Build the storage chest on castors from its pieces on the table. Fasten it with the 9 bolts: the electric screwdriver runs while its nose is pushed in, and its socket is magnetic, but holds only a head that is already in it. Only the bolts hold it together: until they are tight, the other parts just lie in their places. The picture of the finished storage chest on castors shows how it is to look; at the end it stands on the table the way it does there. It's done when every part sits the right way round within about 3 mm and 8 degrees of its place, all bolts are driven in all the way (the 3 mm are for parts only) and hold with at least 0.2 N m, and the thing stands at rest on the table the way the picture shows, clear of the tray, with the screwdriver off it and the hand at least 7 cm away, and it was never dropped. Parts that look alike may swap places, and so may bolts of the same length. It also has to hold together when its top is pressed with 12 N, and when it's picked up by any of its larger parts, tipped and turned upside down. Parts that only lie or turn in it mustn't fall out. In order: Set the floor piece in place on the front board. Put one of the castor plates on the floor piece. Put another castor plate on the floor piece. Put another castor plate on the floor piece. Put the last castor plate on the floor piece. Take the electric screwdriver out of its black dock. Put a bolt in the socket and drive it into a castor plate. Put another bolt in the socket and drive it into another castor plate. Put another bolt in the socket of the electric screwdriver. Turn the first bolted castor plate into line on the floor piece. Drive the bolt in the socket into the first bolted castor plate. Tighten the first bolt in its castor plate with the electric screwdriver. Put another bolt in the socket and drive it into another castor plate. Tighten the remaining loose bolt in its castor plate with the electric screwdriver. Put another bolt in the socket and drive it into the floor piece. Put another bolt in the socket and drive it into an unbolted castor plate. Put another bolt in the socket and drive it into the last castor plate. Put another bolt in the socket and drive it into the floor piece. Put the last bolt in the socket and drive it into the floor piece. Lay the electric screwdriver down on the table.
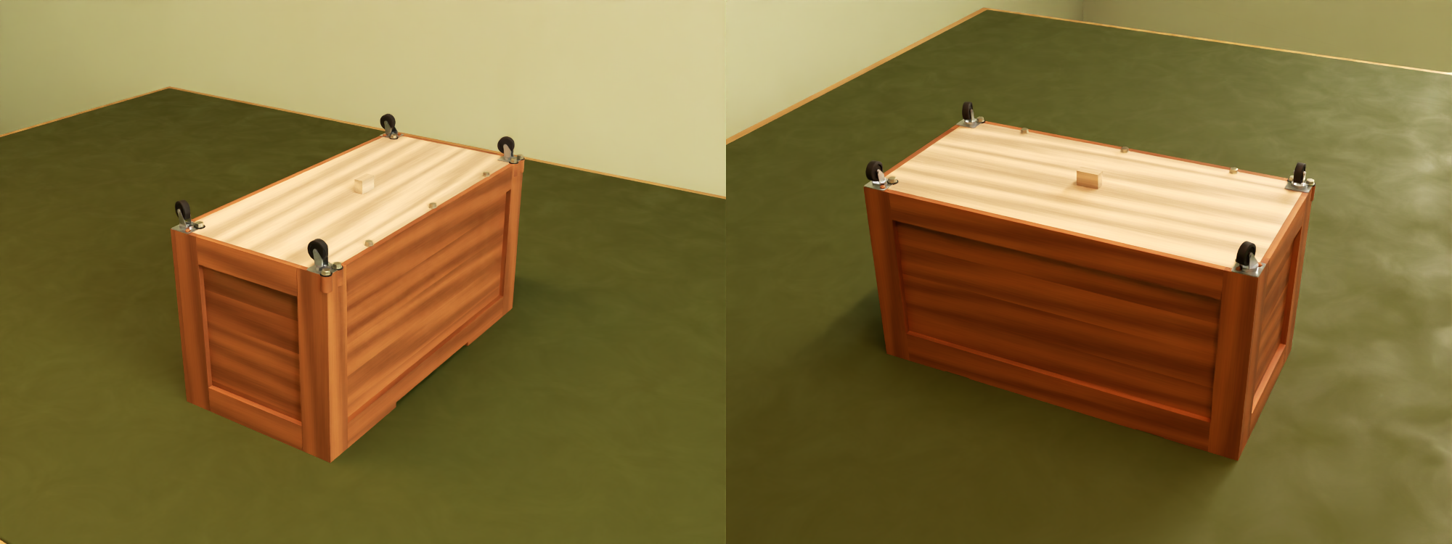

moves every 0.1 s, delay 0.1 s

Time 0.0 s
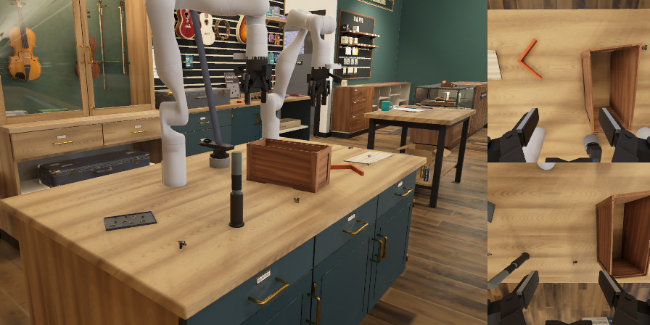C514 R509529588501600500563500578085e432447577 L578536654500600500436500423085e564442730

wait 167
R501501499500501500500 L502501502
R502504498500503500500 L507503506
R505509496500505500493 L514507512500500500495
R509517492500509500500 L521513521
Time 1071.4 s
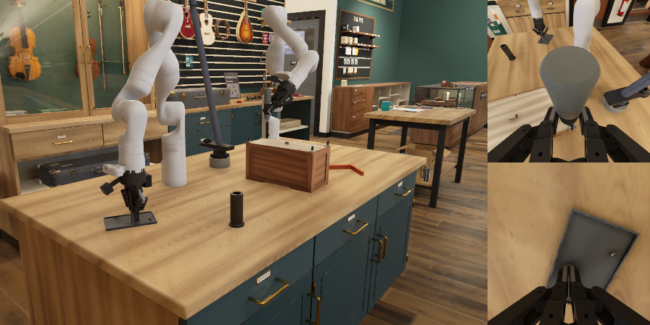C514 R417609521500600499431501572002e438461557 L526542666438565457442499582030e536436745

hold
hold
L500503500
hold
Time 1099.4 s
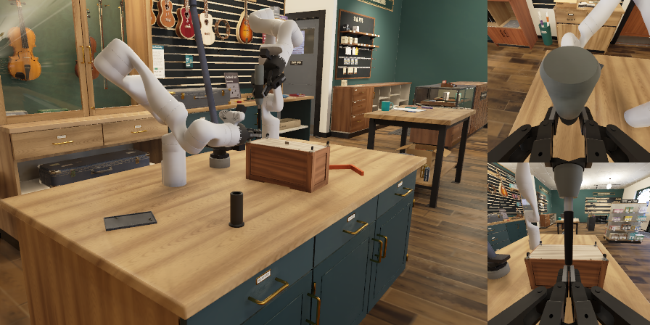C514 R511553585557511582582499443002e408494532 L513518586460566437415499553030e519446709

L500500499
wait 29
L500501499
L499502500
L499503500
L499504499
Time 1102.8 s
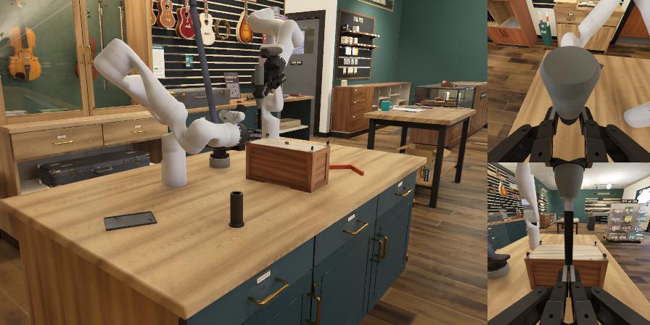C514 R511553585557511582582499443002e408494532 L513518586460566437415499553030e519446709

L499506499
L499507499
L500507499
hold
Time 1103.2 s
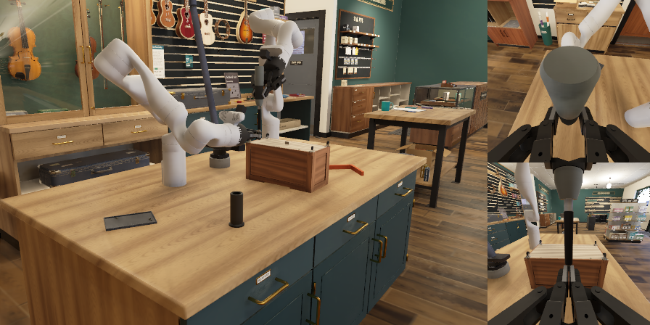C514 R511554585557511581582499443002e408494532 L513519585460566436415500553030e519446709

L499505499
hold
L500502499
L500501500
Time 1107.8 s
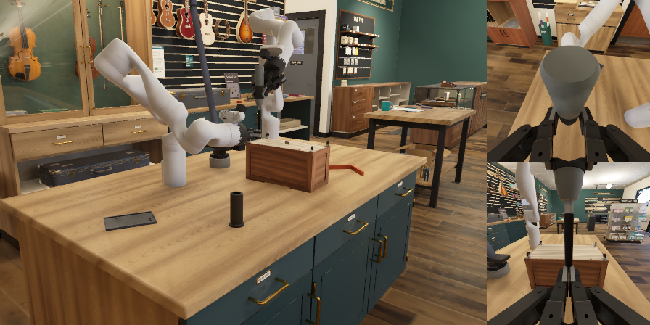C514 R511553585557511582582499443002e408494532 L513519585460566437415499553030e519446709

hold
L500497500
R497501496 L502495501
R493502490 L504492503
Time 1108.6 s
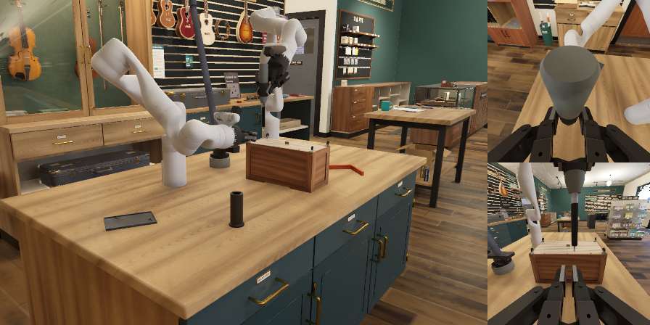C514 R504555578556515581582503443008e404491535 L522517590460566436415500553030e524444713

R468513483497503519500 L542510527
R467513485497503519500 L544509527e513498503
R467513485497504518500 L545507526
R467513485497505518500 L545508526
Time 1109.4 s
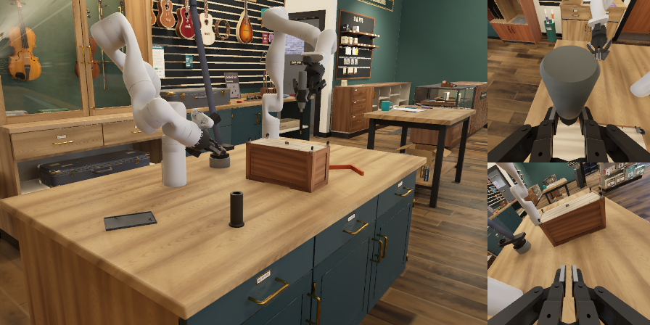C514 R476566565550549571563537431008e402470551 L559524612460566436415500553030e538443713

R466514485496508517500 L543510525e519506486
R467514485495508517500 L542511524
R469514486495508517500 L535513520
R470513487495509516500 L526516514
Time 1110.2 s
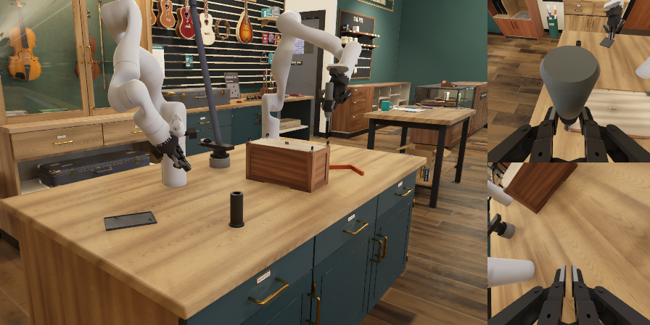C514 R449577553536578552521547414008e405458564 L582535625459565436415499553030e549448705

R467513486493511514500
R467512485493512514500
R467511485493512513500
R468511485492512513500
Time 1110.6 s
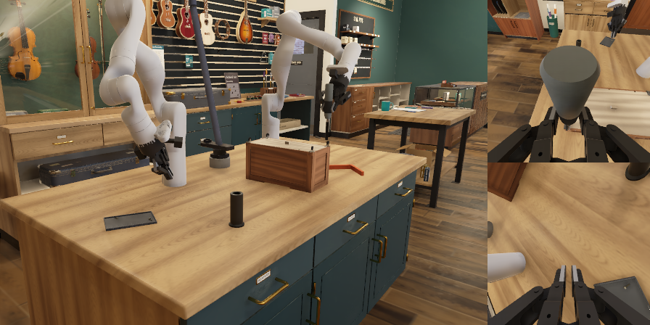C514 R435583546527588539497541409008e407454569 L582535625459566436415499553030e549448705

R468512485492513512500
R468511483491513512500
R467512484492513511500
R468511484491513511500
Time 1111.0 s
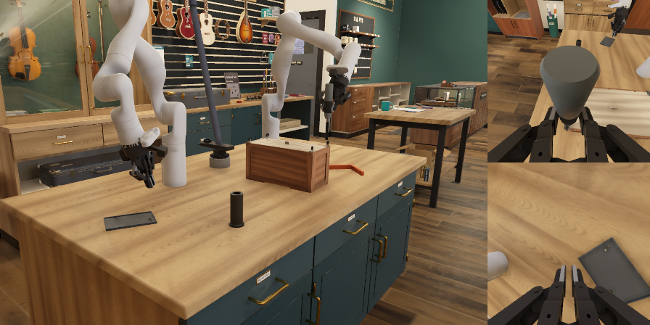C514 R422588540517595524474528408008e409452572 L582535625459566436415499553030e549448705

R467512485491513510500
R467511486490513510505
R467512487490514509500
R470513488490513508500
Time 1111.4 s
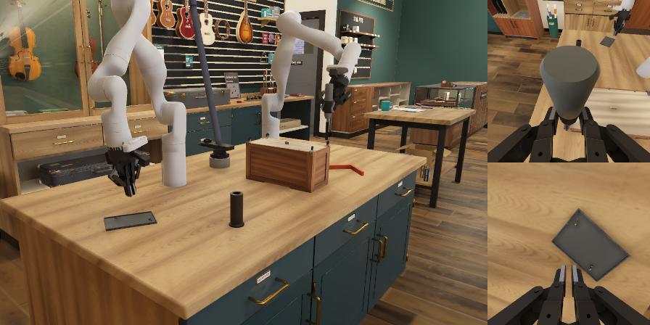C514 R408593534507599510453512412008e410451573 L582535625459566436415499553030e549448705

R477517491492510506500
R485521495495506504500
R493519498498502502497
R498514499
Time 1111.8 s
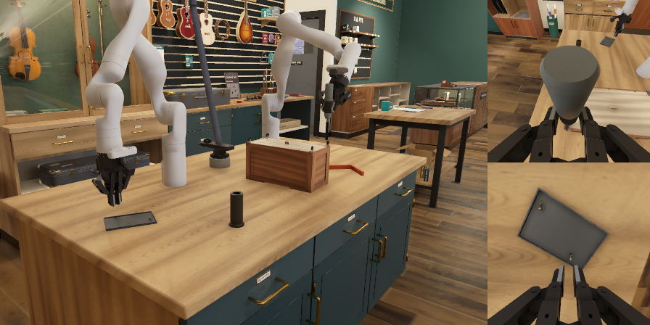C514 R399601530501600500442500419013e408454570 L582535625459566436415499553030e549448705

R501507499499500501500
R501503501
hold
hold
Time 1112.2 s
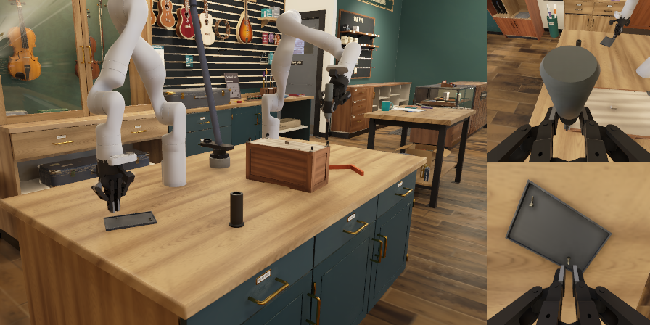C514 R399603530500600499442499419010e408454568 L582535625459566436415499553030e549448705

hold
hold
hold
hold
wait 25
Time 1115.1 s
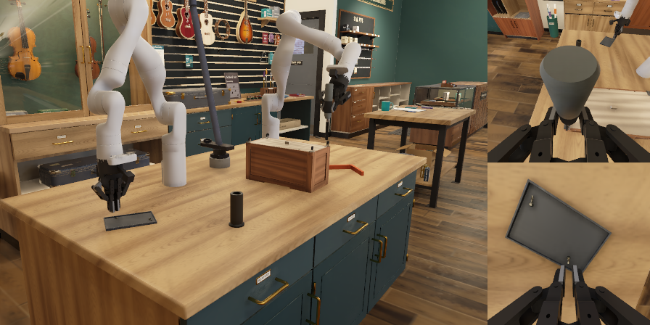C514 R399603530500600499442499419010e408454568 L582535625459566436415499553030e549448705

hold
hold
hold
hold
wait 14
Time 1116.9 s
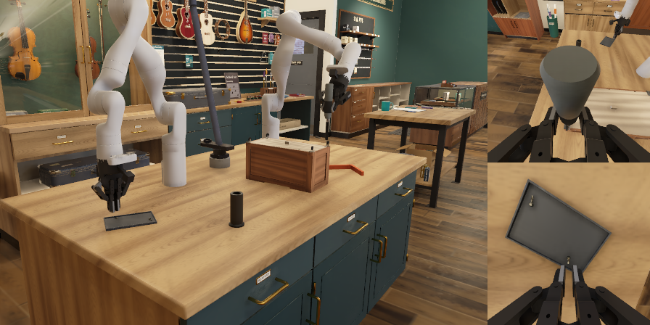C514 R399603530500600499442499419010e408454568 L582535625459566436415499553030e549448705

hold
hold
hold
hold
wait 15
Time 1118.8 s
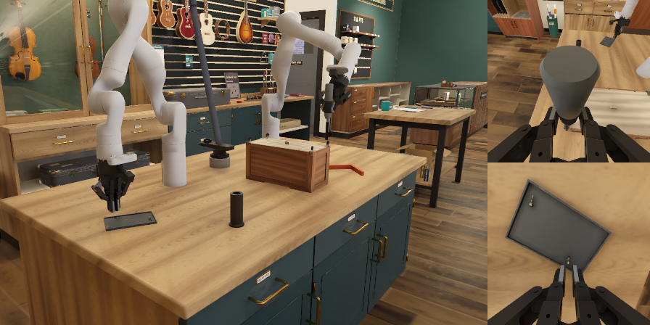C514 R399603530500600499442499419010e408454568 L582535625459566436415499553030e549448705

hold
hold
hold
hold
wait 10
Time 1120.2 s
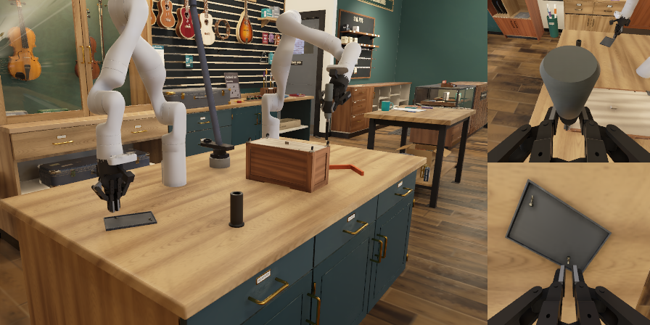C514 R399603530500600499442499419010e408454568 L582535625459566436415499553030e549448705

hold
hold
hold
hold
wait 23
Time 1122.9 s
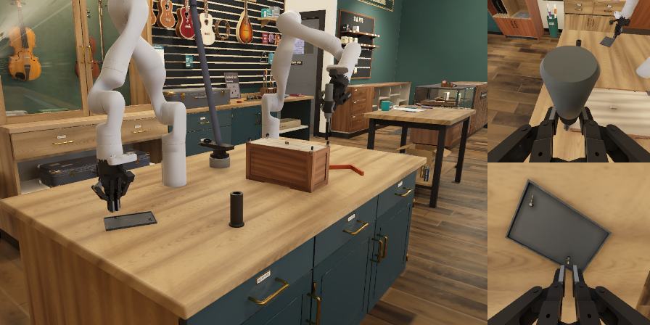C514 R399603530500600499442499419010e408454568 L582535625459566436415499553030e549448705

hold
hold
hold
hold
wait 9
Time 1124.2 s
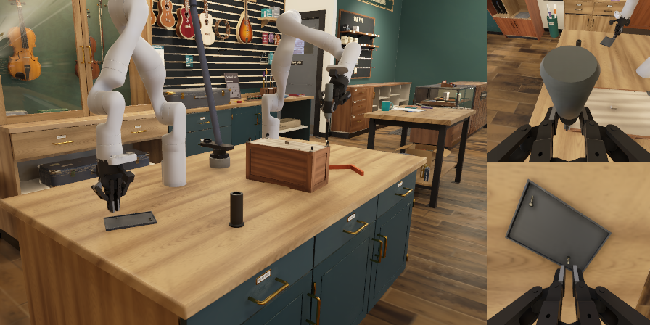C514 R399603530500600499442499419010e408454568 L582535625459566436415499553030e549448705

hold
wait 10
R499502499 L499500499
R498505497501501500500 L497501499
R496509497 L496501499
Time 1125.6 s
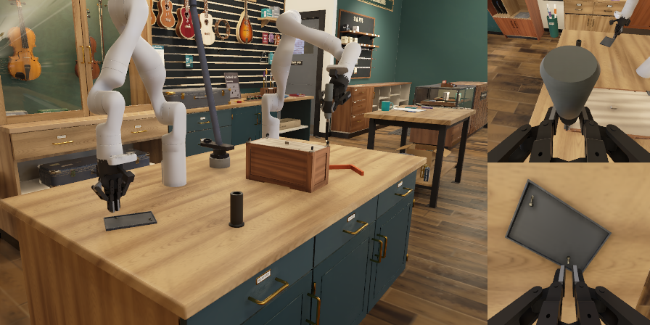C514 R399604530500600499442499419010e408455567 L582535625460566436415499553030e549448705

R496511497
R497510498
R499507499
R501505498
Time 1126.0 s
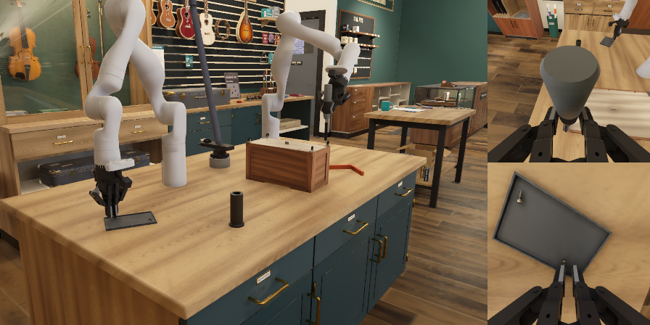C514 R398608529500600500441500419010e406458564 L581535624460566436415499553030e549448705

R502502496
R502502493
R503501491 L500500500
R503501491
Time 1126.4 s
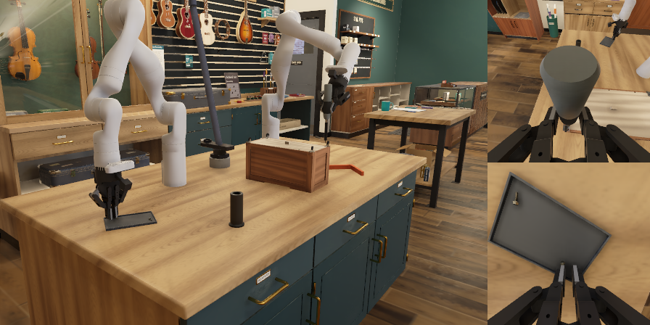C514 R398608527499600500441500419010e407459563 L581535624459566436415499553030e549448705

R503502493
R501500496
R500497498
R501493501
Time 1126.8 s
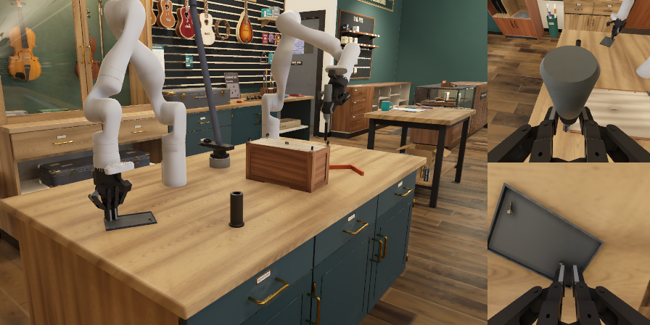C514 R399608524500600500441500419010e408459562 L581536624459566436415499553030e549448705

R503489504
R505490506
R504494505
hold
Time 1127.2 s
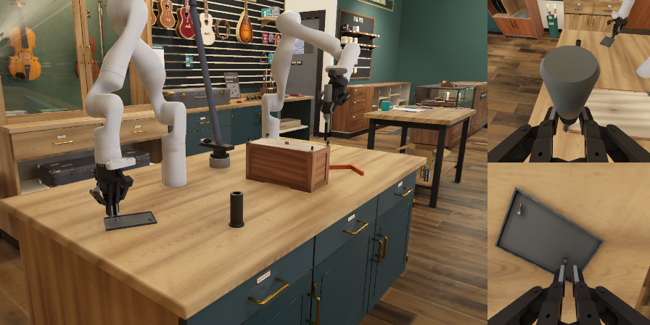C514 R400604526500600500441499419010e409456565 L581536624459566436415499553030e549448705

R500499501
hold
hold
hold
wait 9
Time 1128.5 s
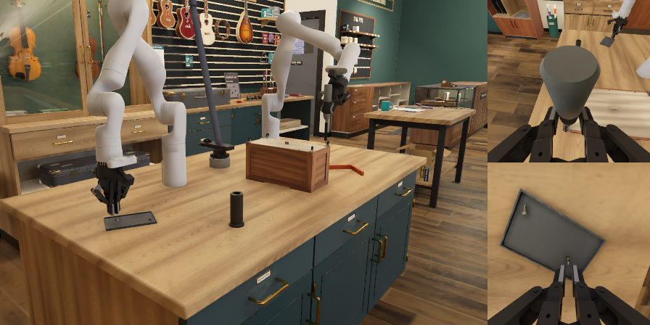C514 R400604526500600500441500419010e409456565 L581536624459566436415499553030e549448705

hold
hold
hold
hold
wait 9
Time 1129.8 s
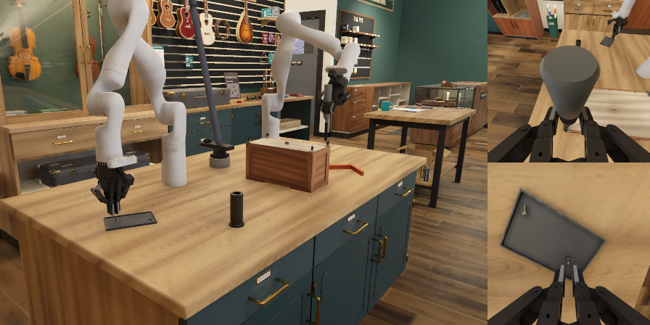C514 R400604526500600500441500419010e409456565 L581536624459566436415499553030e549448705

hold
hold
hold
hold
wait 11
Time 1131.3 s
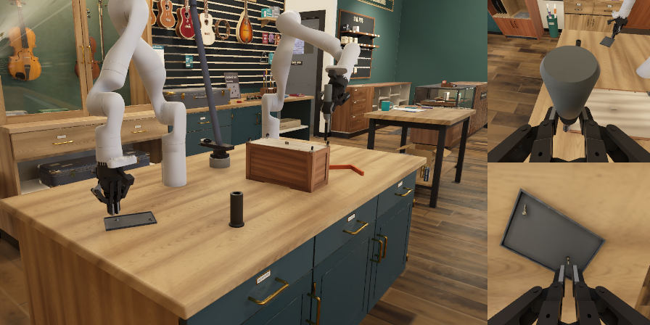C514 R400604526500600500441500419010e409456565 L581536624459566436415499553030e549448705

hold
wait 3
R500501500 L500500500
R501503500500497501500 L500502501499500501500
R501506500501494501500 L500505502
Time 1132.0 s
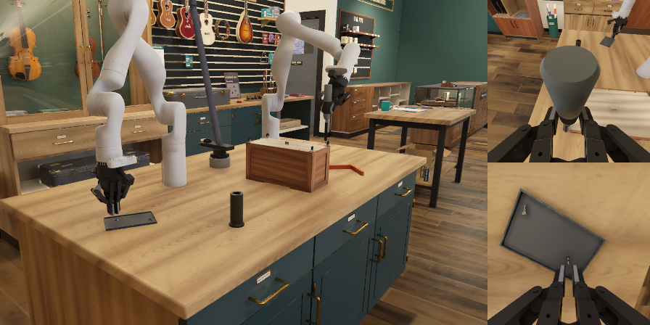C514 R400604526499600500442499419010e409456565 L581536624459566436415499553030e549448705

R501509501501492500500 L501507502499500501500
R500511500500492500500 L500506500
R499511501 L500505500
R499508500
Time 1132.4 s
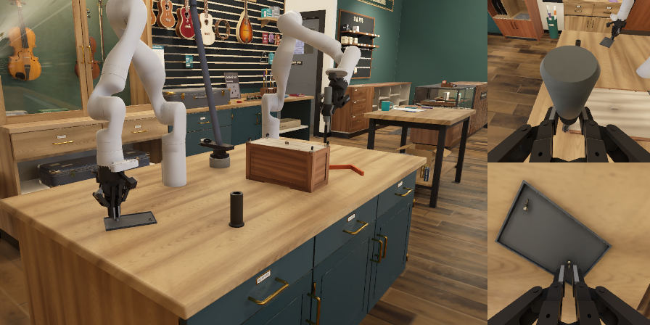C514 R400608526499600500451500413010e408459562 L581538625459564436415499553030e550449704

R499504500 L500502501
hold
hold
hold
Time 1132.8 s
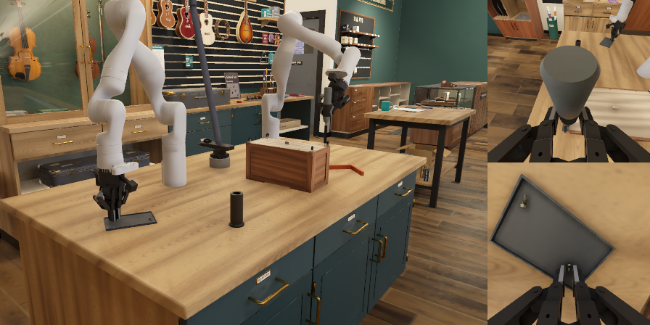C514 R400609526499600500451500413010e408459562 L581538625459564435415499553030e550448704

R500503500500500500497
hold
hold
R500500499
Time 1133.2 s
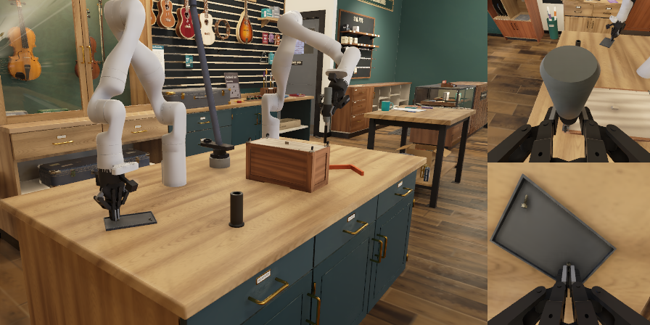C514 R400609527499600500451500413003e407459562 L581538625459564435415499553030e550449704

hold
hold
R500502499
hold
hold
hold
R500502500
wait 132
R500501500
R500495500 L500501499
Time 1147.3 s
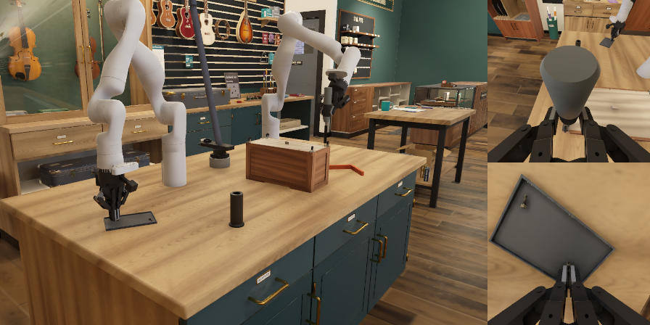C514 R400609526499600500451500413003e407459562 L581538625459564435415499553030e550449704

R501487500501499500500 L500499499
R508476503502496498500 L499498499
R517472508505493496500 L500498500
R525475513508490494500 L500499501
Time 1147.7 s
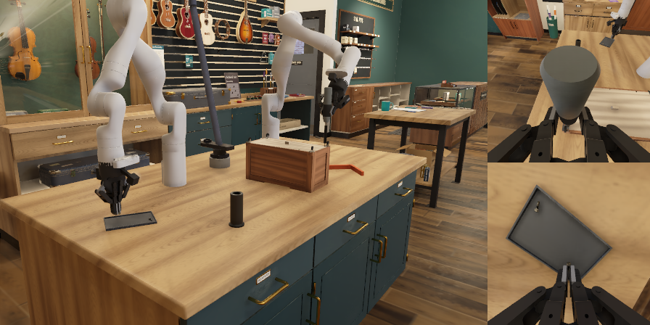C514 R404601528502600503456504410003e409455568 L581538625459565436415499553030e550449704

R531480515510488492500 L501501502
R534484517511487490500 L501502501
R535485516511486489500 L500502500
R535486518511486489500 L500501500
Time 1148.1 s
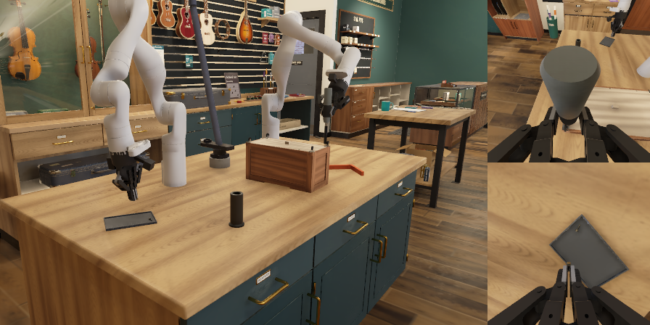C514 R417593535512598519475521406003e408454569 L581539625459564436415499553030e550449703

R536485518510487488500
R536486518510487487500
R535487518509487487500
R535488518509487486500
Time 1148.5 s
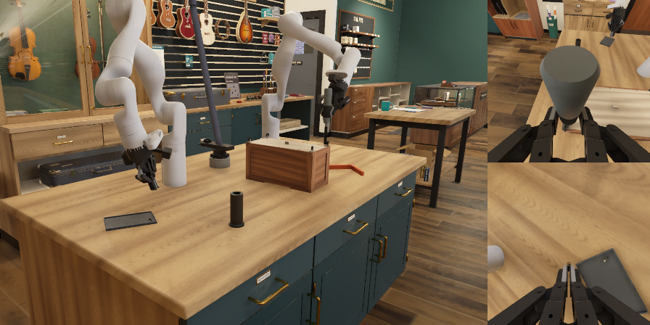C514 R432587542523591534498536407003e406456567 L581539625459564436415499553030e550449703

R535487518509488486500
R534485517508488485500
R535484517508488485500
R535484516507489484500
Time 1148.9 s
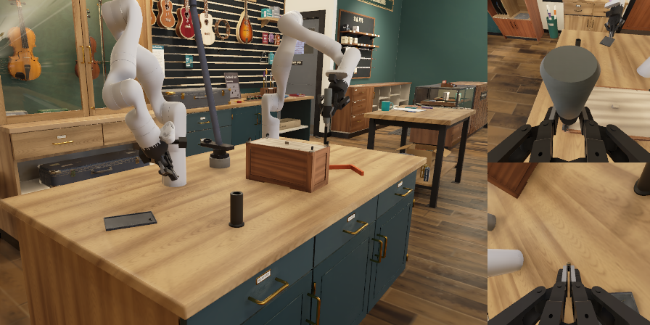C514 R446581549533581549522544413003e404460562 L581539625459564436415499553030e550449703

R536485516507490484500
R535485516507490484500
R536486517507490483500
R536486517506491483500
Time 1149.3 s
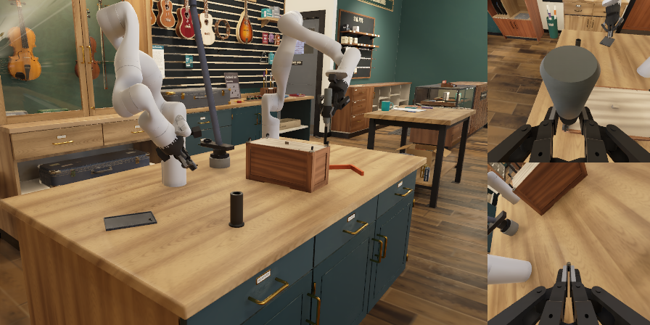C514 R461574556541567561545544422003e403465556 L581539625459564436415499553030e550449703

R537486517506492483500
R537485516506492482500
R536485515505493482500
R535485516505494482500
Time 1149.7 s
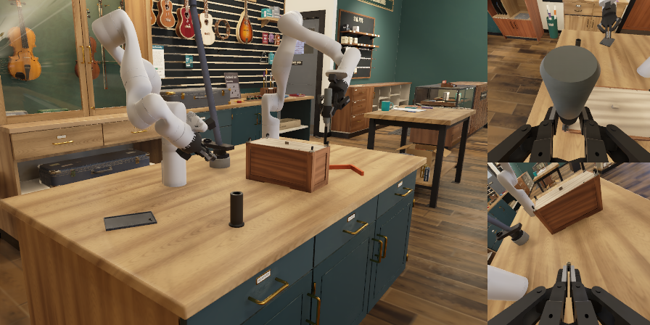C514 R476568563548551571564535431003e402473549 L581539625459564436415499553030e550449703

R535485518505494481500
R534485517505495481500e501523481
R534484516504496481500
R534484516504496481500
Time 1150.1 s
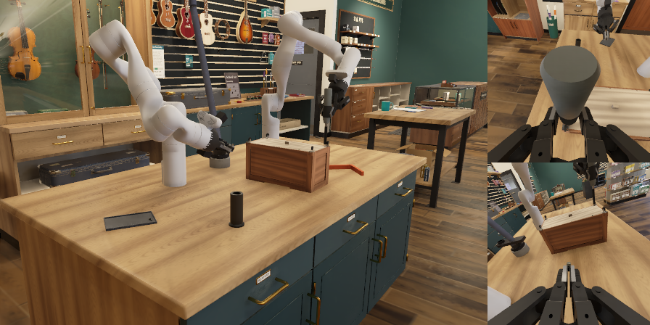C514 R491561570553533578577520439003e402482541 L581539625459564436415499553030e550449703

R533485517504497481500
R533486517504498482500
R531488517503499484500
R527491519502499489500
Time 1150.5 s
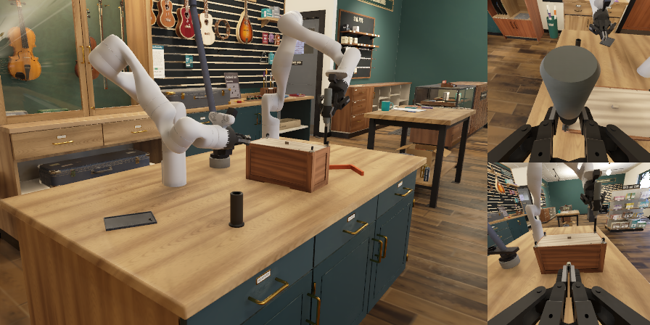C514 R504556577556515582582503443003e404493533 L581539625459564436415499553030e550449703

R520494519501500494500
R513496516
R507498511
R503500505
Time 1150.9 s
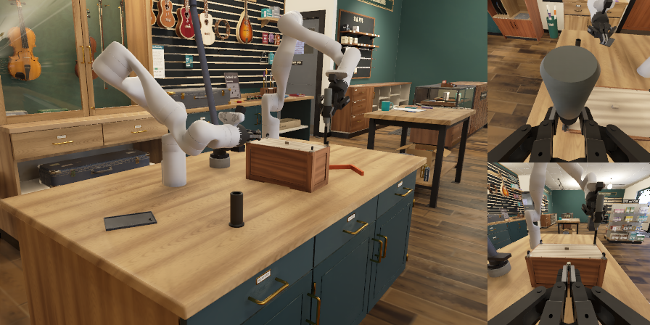C514 R511554584556511582583499444003e407496532 L581539625459564436415499553030e550449703

hold
R500500500
hold
hold
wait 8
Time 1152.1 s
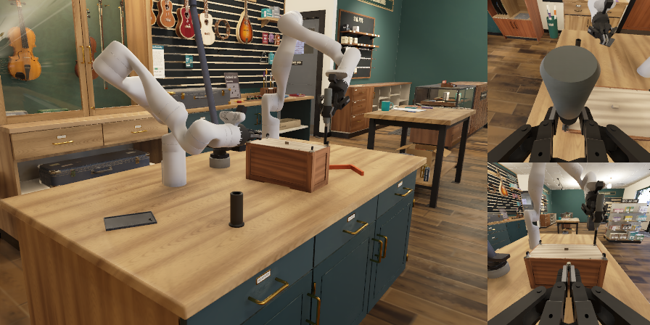C514 R511554584557511582582499443003e407495532 L581539625459564436415499553030e550449703

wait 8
L500500500
L499502499
L499503499
L500503499
hold
hold
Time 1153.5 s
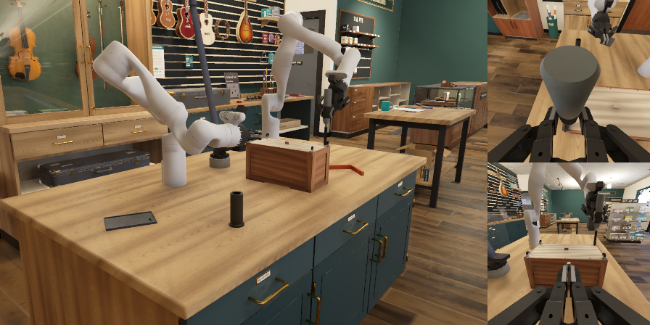C514 R511554584557511582582499443003e407495532 L581540625459564436415499553030e551449703

hold
hold
hold
hold
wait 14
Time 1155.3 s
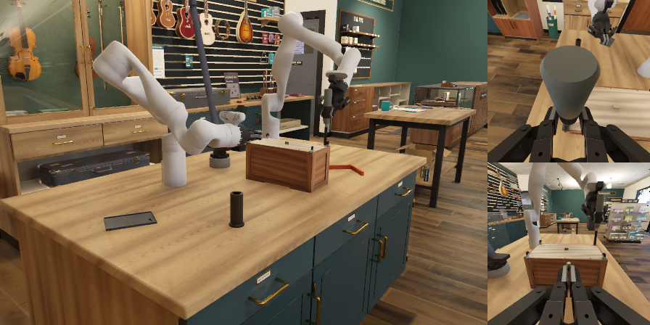C514 R511554584557511582582499443003e407495532 L581540625459564436415499553030e551449703

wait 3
L499503500
hold
L499503499
L499504499
hold
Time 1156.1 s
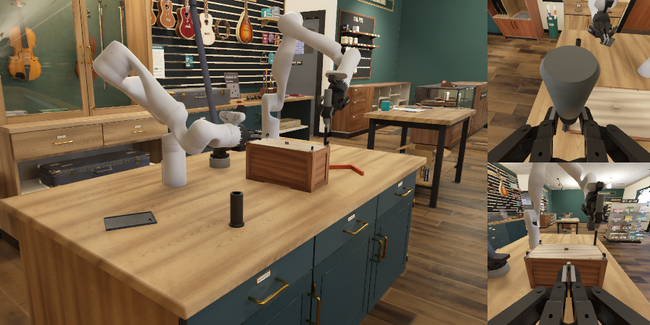C514 R511554584557511582582499443003e407495532 L581540625459565436415499553030e551449703

L499504500
hold
hold
hold
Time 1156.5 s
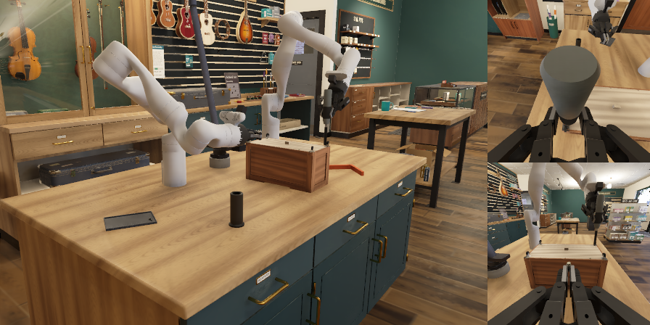C514 R511554584557511582582499443003e407495532 L581540625459564436415499553030e551449703

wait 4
L499504500
hold
hold
hold
L499504500
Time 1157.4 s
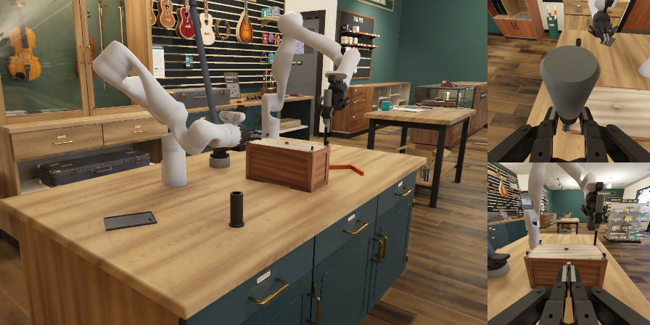C514 R511554584557511582582499443003e407495532 L581540625459564435415500553030e551449703

hold
hold
L500504500
hold
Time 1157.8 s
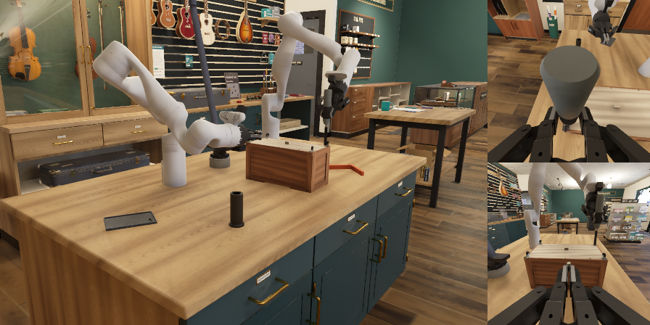C514 R511554584557511582582499443003e407495532 L581540625459564435415500553030e551449703

hold
hold
L499504500
hold
